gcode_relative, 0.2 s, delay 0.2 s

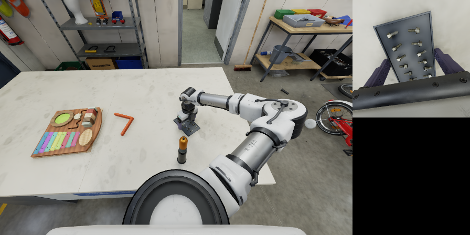R 707 -64 14, 0 -1 -100, 60 -80 1, 96. Base. Head 0 52. Camera 245 0 661, 62 0 -79, 0 -100 0

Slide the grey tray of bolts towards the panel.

G91 G1 X-1.0 Y0.0 Z0.0 A0.0 B0.0 C-0.5 S85.9
